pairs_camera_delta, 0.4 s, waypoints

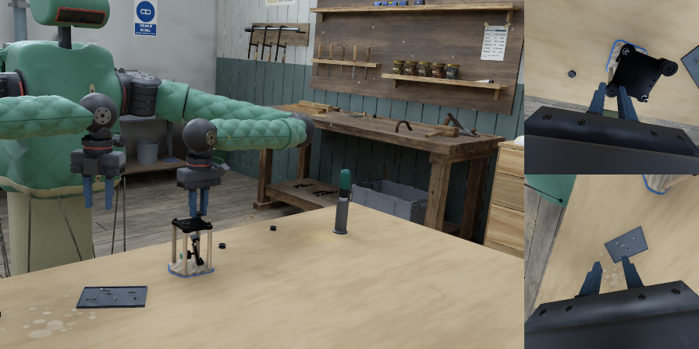R -376 66 1209, -5 97 23, 99 7 -7, 36. L -171 100 1406, -5 97 24, -77 11 -63, 21. Camera 1344, 5 -97 -24

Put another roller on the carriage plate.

L: position x=+1 y=+0 z=+0 grip=+13
